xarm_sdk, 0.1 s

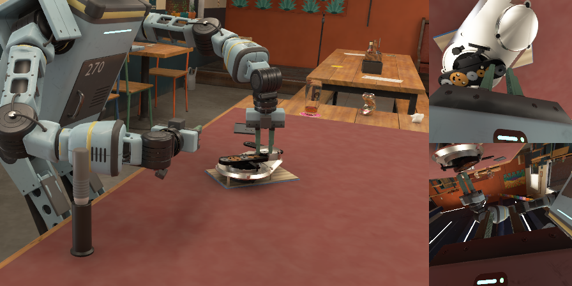R 481 -208 189, 1 100 0, -100 1 0, 35. L 633 26 92, 5 6 -100, 96 25 7, 25. Base. Camera 907 -1389 532, -28 92 -29, 95 31 6
right.set_servo_cartesian([481.0, -207.8, 188.7, 120.2, 89.8, -150.5])
right.set_gripper_position(274)
left.set_servo_cartesian([633.3, 25.5, 92.4, 176.2, -2.8, 104.9])
left.set_gripper_position(195)
base.move(0.0, 0.0, 0.0)

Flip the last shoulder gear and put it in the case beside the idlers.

left.set_servo_cartesian([633.7, 25.9, 90.9, 176.2, -2.8, 105.4])
left.set_gripper_position(119)
